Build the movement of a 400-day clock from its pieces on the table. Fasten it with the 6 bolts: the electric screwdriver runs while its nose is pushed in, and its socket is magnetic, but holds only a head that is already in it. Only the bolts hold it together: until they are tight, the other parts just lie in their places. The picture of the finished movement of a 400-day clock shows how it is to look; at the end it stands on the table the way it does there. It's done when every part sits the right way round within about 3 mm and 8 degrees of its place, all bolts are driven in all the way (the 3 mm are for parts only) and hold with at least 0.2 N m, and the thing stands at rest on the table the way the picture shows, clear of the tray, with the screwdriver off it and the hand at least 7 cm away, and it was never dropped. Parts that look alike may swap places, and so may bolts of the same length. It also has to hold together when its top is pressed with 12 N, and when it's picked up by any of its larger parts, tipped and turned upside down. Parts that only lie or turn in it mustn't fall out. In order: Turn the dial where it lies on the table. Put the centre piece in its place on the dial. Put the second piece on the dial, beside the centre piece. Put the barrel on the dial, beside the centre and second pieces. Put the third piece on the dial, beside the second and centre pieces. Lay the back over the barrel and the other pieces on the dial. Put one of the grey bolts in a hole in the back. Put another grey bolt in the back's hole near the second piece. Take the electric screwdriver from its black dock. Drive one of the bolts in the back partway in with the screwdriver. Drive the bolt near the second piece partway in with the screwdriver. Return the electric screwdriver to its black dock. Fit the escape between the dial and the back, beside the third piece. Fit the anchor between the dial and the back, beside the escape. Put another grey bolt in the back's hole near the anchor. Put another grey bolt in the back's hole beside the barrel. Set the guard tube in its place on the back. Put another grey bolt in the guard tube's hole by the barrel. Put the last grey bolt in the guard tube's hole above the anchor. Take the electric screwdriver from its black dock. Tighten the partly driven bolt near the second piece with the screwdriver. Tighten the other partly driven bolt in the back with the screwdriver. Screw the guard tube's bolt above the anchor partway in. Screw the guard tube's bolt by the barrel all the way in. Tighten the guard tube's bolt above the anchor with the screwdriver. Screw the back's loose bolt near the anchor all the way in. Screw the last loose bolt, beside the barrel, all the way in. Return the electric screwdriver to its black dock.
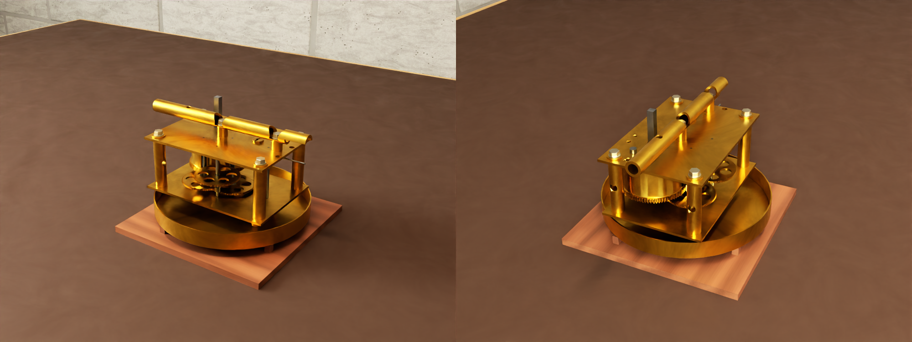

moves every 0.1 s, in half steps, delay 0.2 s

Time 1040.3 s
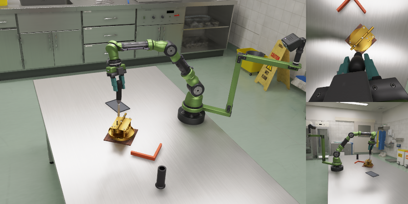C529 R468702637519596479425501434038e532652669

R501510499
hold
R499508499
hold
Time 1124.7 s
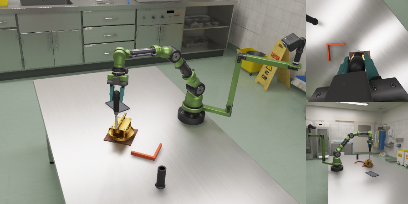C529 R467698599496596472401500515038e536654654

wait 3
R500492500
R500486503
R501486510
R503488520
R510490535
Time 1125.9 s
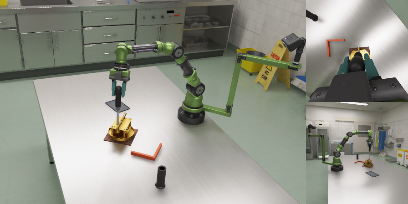C529 R469695608496596472401500516038e539649659

R511498554
R508504537
R506512517
hold
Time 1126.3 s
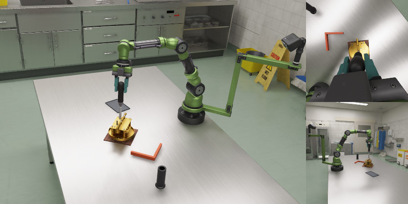C529 R471696620496596472401500516038e545645665

hold
R500498500
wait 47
R499500493
R497500483
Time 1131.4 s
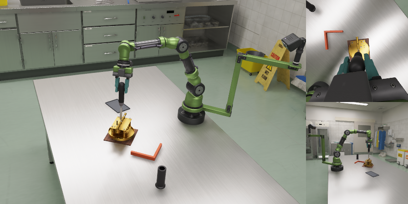C529 R472697621496596472401500516038e546644666

R496500473
R492500466
R490502459
R490500456
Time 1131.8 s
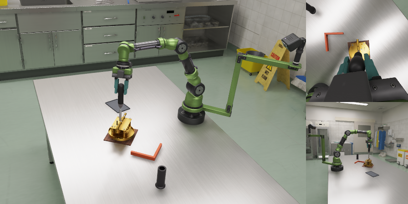C529 R471698616496596472401501516038e544645664

R490500459
R490500459
R492500460
R493500462
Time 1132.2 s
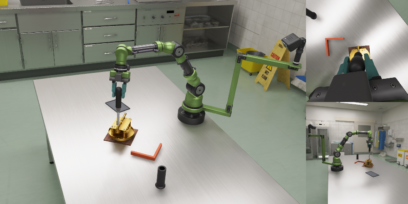C529 R469698607496596472401501516038e540649660

R494504469
R496510479
R499512487
R499512496
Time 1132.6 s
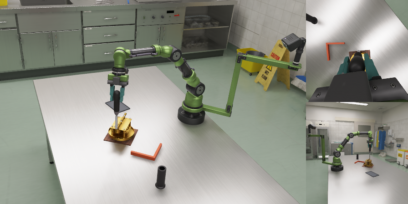C529 R467699600496596472401500515038e536653655

R500506500
hold
hold
hold
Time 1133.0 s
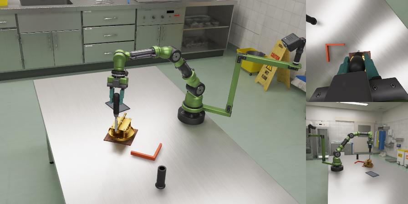C529 R467701599496596472401500516038e536653654

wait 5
R500500503
R500500506
R500498506
hold
hold
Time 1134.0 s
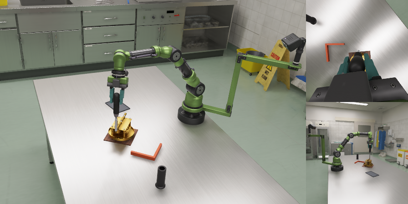C529 R467701599496596472401500516038e536653655

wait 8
R501498501
R503496503
hold
hold
hold
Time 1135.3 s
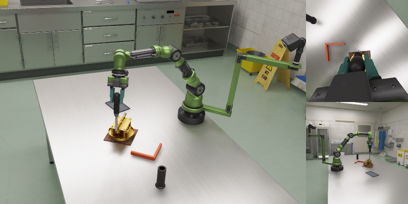C529 R467701600496596472401500516038e536653655

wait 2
R499498499
hold
R497500500
R497500500
R497498500
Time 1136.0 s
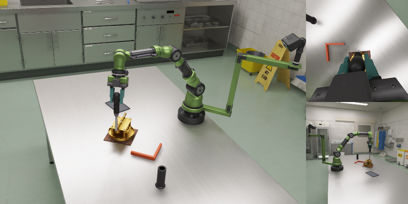C529 R467701600496596472401500516038e536653655

R499496499
hold
hold
hold
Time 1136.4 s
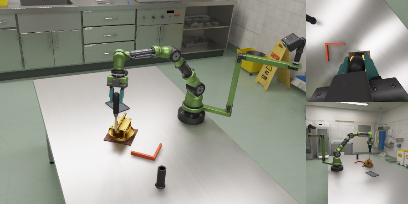C529 R467701599496596472401500516038e536653655

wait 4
R500492500
R500486500
R500484500
R500486500
R500490500
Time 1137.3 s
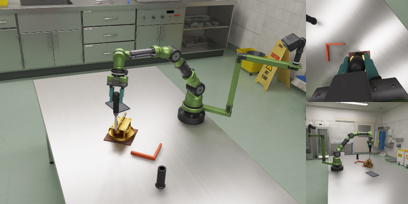C529 R467700599496596472401500515038e536653654

hold
hold
hold
hold
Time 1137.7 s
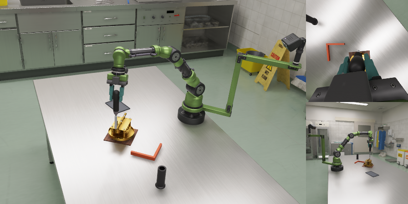C529 R467698599496596472401500516038e535654654

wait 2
R500494500
R500488500
R503486506
R504486513
R508492528
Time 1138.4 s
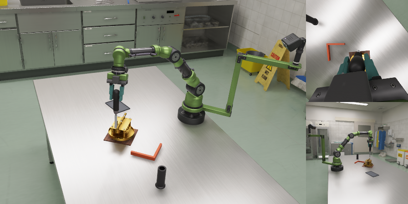C529 R467697599496596472401500516038e535654654

R513498544
R513500552
R511496557
R511496557
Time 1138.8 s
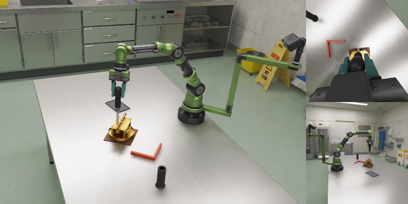C529 R469696607496596472401500516038e539650658

R515500552
R513506538
R504510521
R500508508
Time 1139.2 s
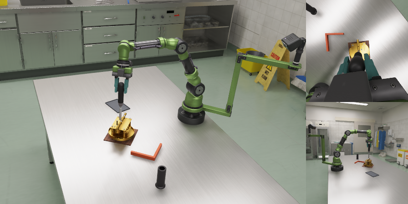C529 R472696618496596472401500516038e545645664

hold
hold
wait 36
R497498494
R494498486
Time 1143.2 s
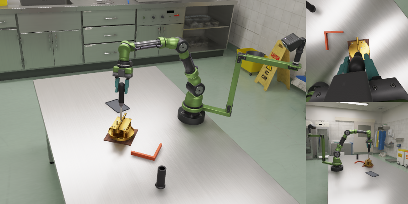C529 R472697620496596472401500516038e546644666

R494500475
R493502465
R493500459
R492500458
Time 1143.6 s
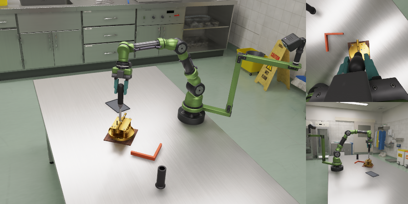C529 R471698616496596472401501516038e544645664

R490500459
R490500459
R490498459
R489498460
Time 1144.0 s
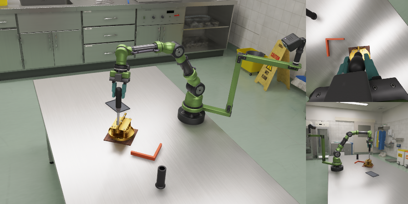C529 R469698607496596472401501515038e540649659

R490504470
R493508482
R497510492
R501512499
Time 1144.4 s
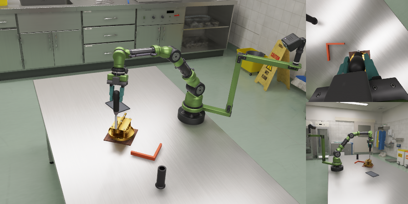C529 R467699599496596472401501516038e535654654

R503508500499500499500
hold
hold
hold
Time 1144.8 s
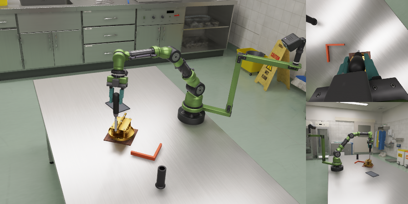C529 R467701598496596472401501516038e535654654

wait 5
R500498503
R499500507
hold
R500498503
hold
hold
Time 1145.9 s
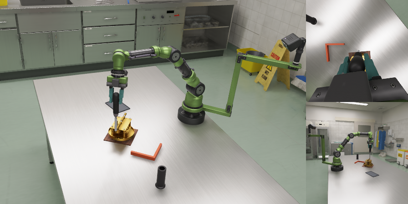C529 R467701599497596472401501515038e535654655

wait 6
R501498501
R503498503
R503498503
hold
hold
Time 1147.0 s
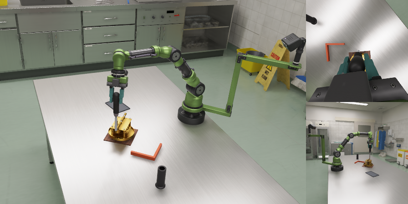C529 R467701600497596472401501515038e536653655

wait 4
R499498499
R497498497
R497498497
hold
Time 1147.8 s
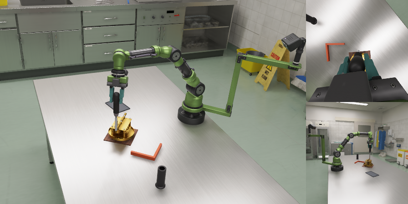C529 R467701600497596472401501516038e536653655

R499498499
hold
hold
hold
hold
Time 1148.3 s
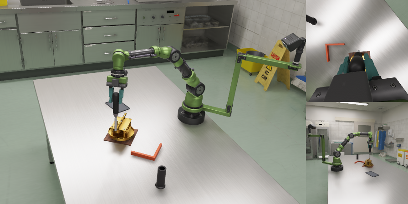C529 R466701599497596472401501515038e535654654

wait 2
R500496500
R501490501
R500486503
R499484501
R499488501
R500492500
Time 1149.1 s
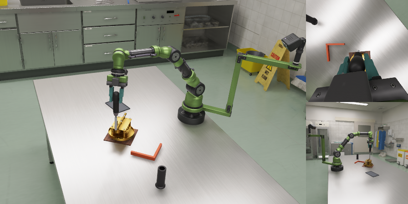C529 R466699599497596472401501515038e535654654

hold
hold
hold
hold
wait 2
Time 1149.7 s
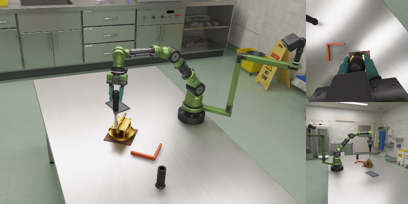C529 R466698599497596472401501515038e535654654

R500492500
R501486501
R503486506
R504492516
R507496533
R513498547
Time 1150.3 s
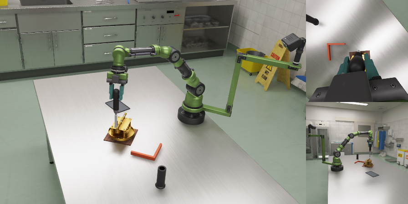C529 R467696600497596472401501515038e535654655

R515500552
R515500555
R514498557
R513498552
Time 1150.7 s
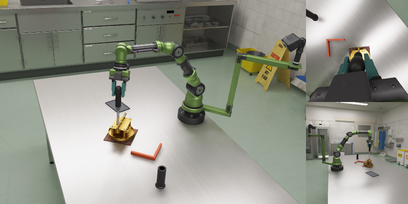C529 R469696609496596471401501515038e540649660

R507504535
R504510518
R501508507
hold
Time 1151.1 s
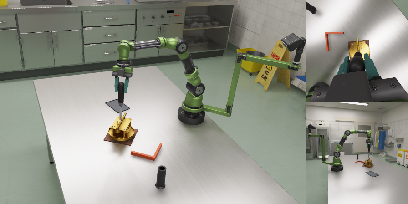C529 R471696619496596472401501516038e545644666

hold
hold
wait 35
R499498496
R497498489
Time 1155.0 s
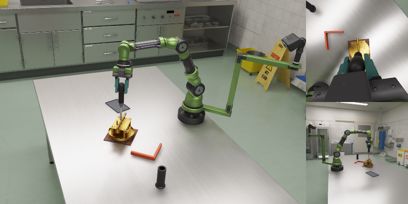C529 R472698620497596472401501516038e545644666

R497500477
R494502466
R492502460
R489498460
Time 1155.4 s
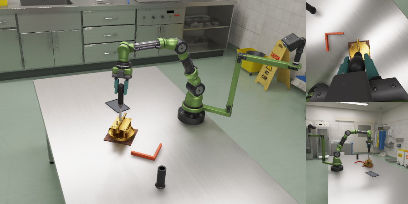C529 R471698617497596472401501515038e544645665

R489498460
R490500462
R492500460
R492498460
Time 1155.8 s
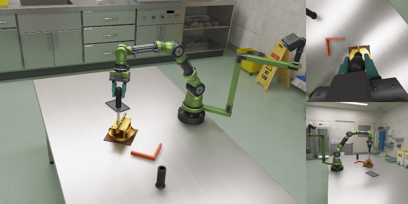C529 R469698608497596472401501516038e540649660

R492500466
R494506477
R497510489
R499512496
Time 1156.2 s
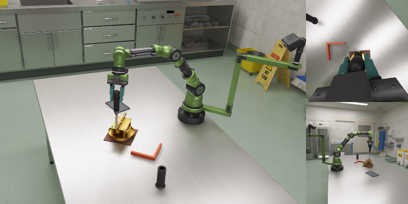C529 R467699600497596472401501515038e536653655

R499508499
R500502500
hold
hold
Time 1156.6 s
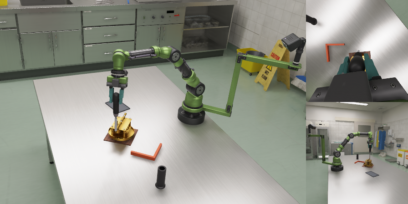C529 R467701599497596472401501515038e535654654

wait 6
R499498504
R500498506
hold
hold
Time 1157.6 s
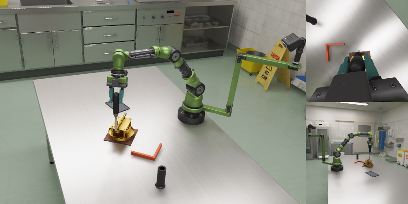C529 R467701599497596472401501515038e535654655

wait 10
R501496501
hold
hold
hold
hold
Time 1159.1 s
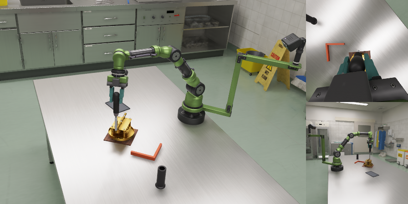C529 R467701600497596472401501515038e536653655

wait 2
R500498497
hold
R499500499
hold
R499498499
hold
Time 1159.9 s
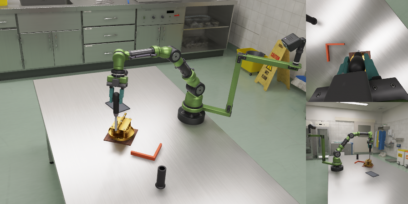C529 R467701599497596472401501515038e535654655

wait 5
R500496500
R500490503
R500486503
R499484501
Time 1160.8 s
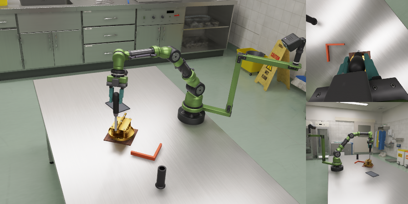C529 R467700599497596472401501515038e535654654

R500488500
hold
hold
hold
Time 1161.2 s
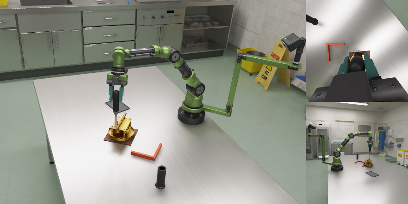C529 R467698599497596472401501516038e535654654

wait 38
R500494500
R500488500
R503486506
R503488514
R506492528
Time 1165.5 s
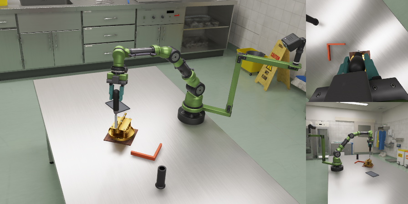C529 R467697599497596472401501515038e535654654

R511496542
R515498552
R517498557
R514496557
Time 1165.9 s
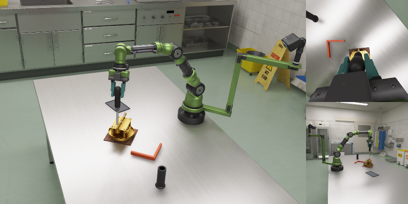C529 R468696607496596472401501516038e538651658

R513496552
R508502540
R506510523
R503510508
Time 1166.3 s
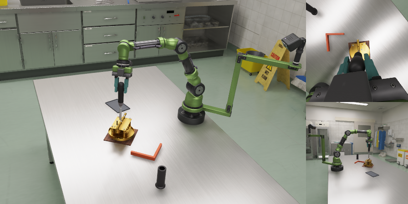C529 R471695618496596472401501516038e544645665

hold
hold
hold
hold
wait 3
